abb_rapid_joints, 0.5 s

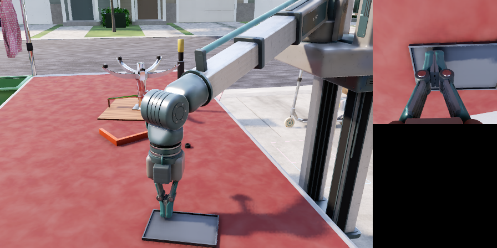R joints -41 79 212 212 0 -79 -29, 704 568 23, 1 0 -100, -94 34 -1, 0. Torso joints 694. Base. Camera 783 1169 456, -19 -91 -36, -98 20 0
MoveAbsJ [-41.1,78.7,212.0,212.0,-0.2,-78.6,-29.2], vmax, fine, tool0;
g_MoveTo 0.0;
Set_torso [694.1];
Set_base [0.0,0.0,0.0];

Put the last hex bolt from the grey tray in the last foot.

MoveAbsJ [-41.3,78.7,215.5,215.5,-0.2,-78.6,-29.0], vmax, fine, tool0;
